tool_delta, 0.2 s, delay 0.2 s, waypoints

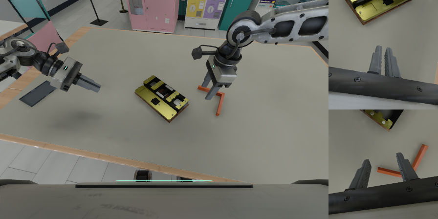R 162 337 305, -10 99 0, -5 0 100, 52. L -270 348 330, 71 71 0, 0 -1 -100, 8. Base. Head 0 57. Camera 465, 0 84 55, 100 0 0

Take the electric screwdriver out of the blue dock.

R425466485500494441517 L500500500501500500501 B500500500
